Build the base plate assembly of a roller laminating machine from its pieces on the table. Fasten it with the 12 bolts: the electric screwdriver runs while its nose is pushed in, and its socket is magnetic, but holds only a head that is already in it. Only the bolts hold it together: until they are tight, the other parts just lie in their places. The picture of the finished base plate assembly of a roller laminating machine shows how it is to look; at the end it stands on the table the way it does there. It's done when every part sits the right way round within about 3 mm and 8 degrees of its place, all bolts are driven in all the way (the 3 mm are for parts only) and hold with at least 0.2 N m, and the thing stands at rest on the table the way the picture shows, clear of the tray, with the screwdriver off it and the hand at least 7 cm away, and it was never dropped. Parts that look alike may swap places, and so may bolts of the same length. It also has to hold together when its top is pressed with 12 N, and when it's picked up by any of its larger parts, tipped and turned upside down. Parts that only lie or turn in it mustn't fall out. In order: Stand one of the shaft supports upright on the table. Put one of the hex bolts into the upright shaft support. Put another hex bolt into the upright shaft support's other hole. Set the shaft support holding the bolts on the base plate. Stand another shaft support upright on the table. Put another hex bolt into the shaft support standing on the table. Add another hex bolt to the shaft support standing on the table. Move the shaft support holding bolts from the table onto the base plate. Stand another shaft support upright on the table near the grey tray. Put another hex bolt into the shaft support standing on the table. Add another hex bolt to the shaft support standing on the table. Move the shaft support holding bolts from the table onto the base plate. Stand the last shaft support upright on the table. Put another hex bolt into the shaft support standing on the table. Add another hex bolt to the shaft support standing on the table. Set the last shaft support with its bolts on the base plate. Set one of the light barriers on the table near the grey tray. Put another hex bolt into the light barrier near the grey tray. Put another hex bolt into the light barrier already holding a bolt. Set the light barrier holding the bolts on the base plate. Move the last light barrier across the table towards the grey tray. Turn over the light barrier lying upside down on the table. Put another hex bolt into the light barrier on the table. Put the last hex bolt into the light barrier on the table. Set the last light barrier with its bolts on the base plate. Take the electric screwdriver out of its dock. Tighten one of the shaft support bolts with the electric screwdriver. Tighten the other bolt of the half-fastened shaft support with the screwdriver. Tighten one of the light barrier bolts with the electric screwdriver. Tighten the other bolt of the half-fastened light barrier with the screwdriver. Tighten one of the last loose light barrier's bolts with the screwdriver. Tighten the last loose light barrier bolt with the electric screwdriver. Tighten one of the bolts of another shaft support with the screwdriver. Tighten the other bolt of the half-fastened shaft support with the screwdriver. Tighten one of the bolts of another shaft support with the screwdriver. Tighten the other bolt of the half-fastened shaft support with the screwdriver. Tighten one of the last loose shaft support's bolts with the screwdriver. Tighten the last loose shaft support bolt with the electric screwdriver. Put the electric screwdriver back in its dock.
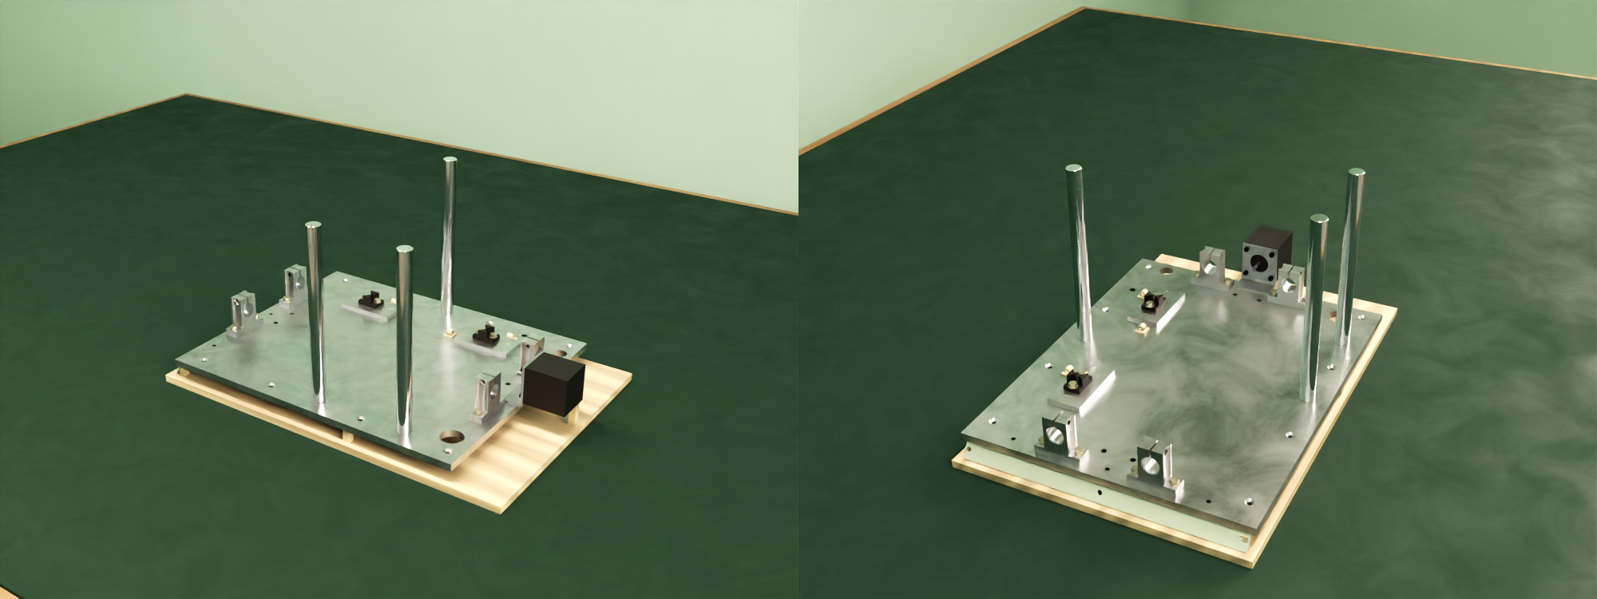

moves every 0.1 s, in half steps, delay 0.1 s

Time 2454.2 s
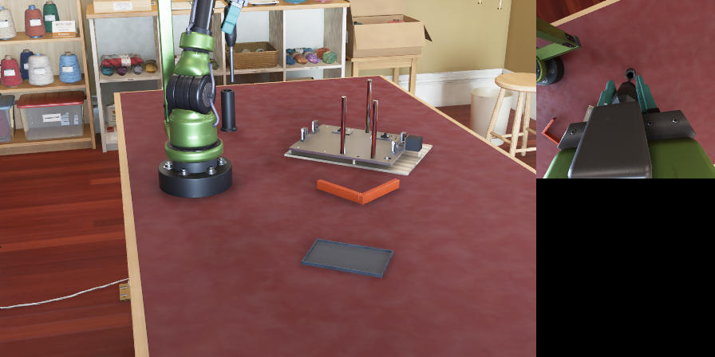C522 R470588732462592495487500599037e470532660

R489528504
R497536500e507502501
R501548498
R504556498e514504501
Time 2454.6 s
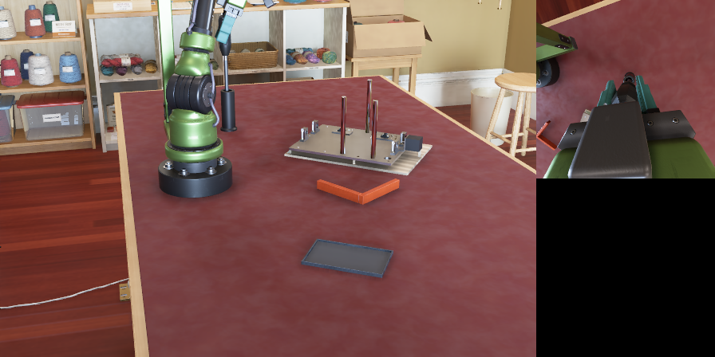C522 R469595732462592495487500599037e471532660

R503560500
R502562501
R499560502
R500554500
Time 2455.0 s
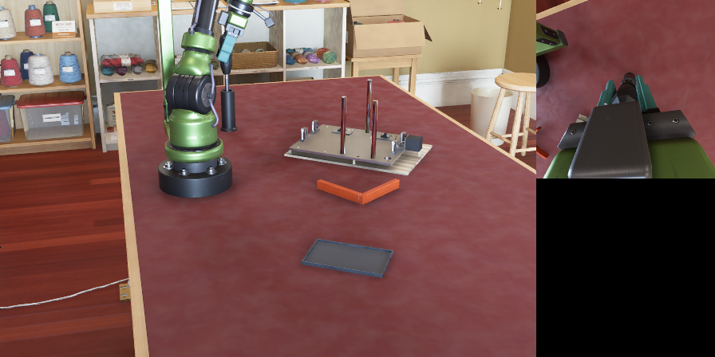C522 R469609732462592495487500599037e473533663

R500542500
R502530501
R502518501
R500510500
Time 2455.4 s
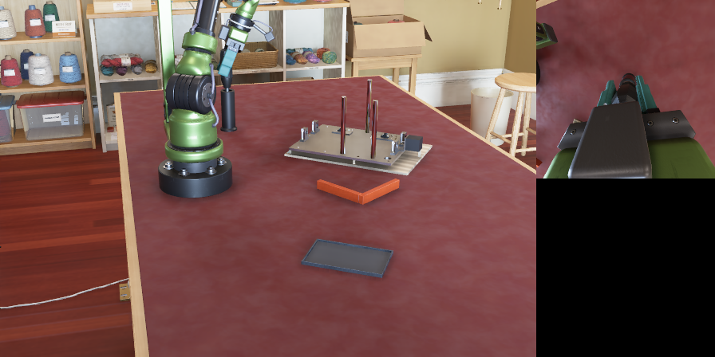C522 R469617732462592495487500599037e474535665

hold
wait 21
R500500500
R500504500
R501508498
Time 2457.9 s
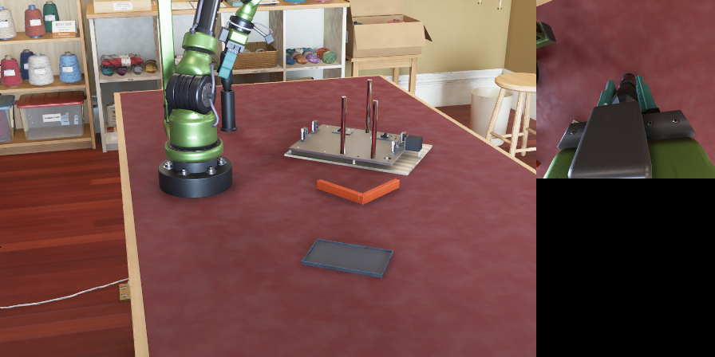C522 R469617732462592495487500599037e474535665

R501510498
R501510498
R498508499500500500527
R498504499
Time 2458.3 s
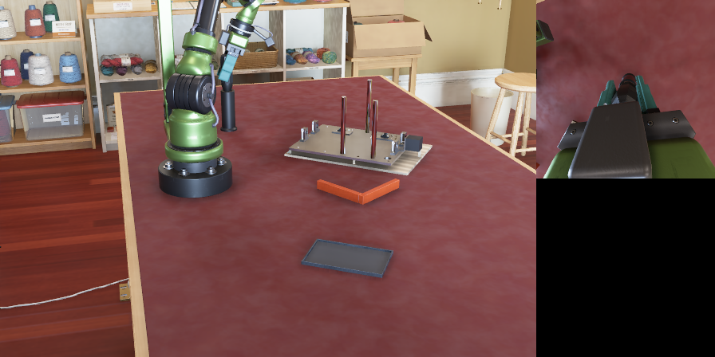C522 R469619732462592494487500599037e474535666

R497502500
hold
hold
hold
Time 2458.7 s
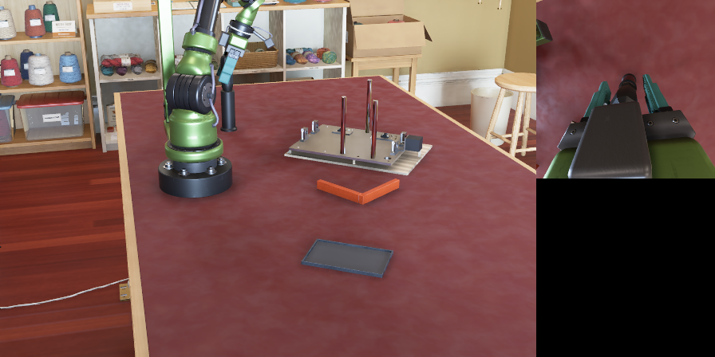C522 R469620732462592495487500599064e474535666

hold
R503496500
R506488499
R512474502
R516462503
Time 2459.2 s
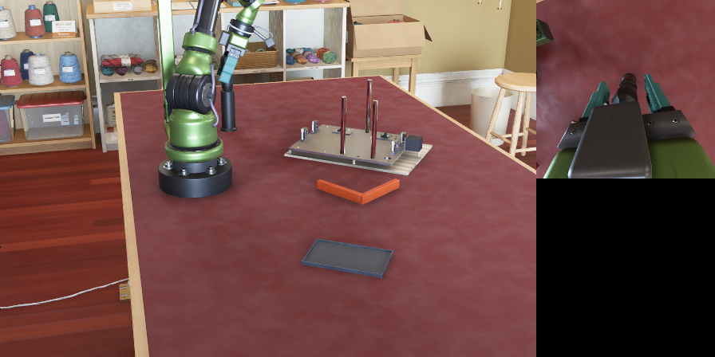C522 R470618732462592494487500599064e474535665

R520450504
R523444503
R523446503
R520452504
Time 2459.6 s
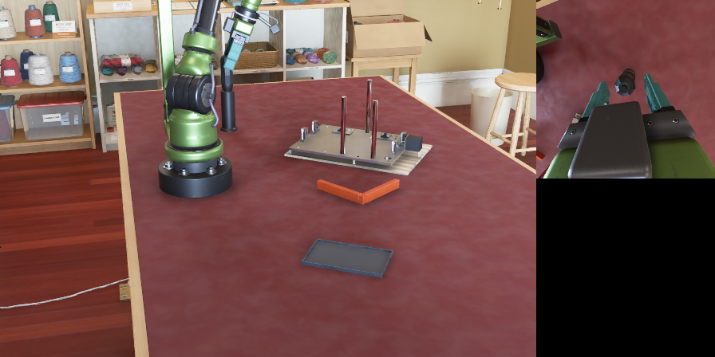C522 R474607732462592495487500599064e475534663

R514466501
R509478502
R504490501
hold
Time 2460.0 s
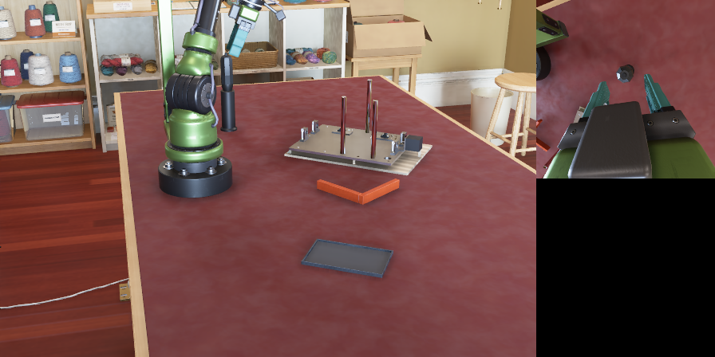C522 R477601733462592495487500599064e475534663

hold
hold
hold
hold
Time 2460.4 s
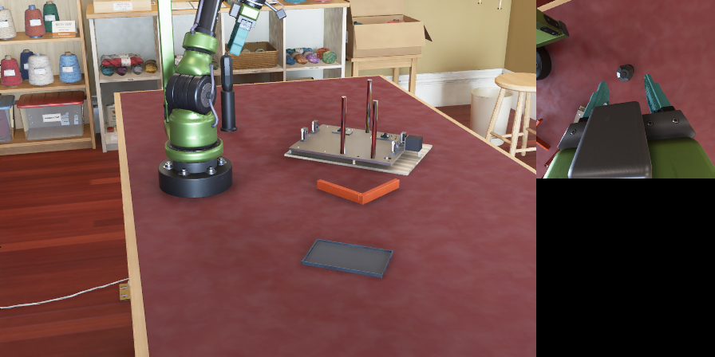C522 R477601733462592495487500599064e475534663

hold
hold
hold
hold
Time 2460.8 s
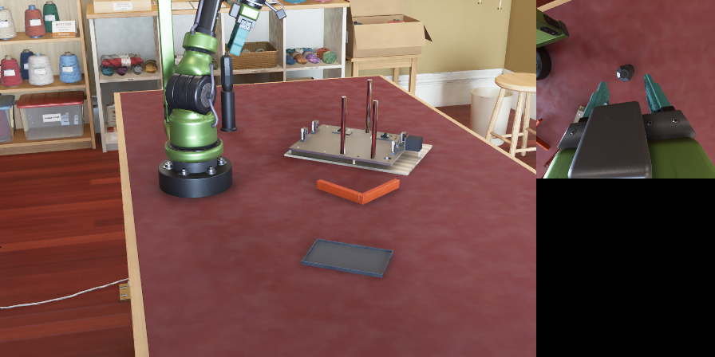C522 R477601733462592495487500599064e475534663

done
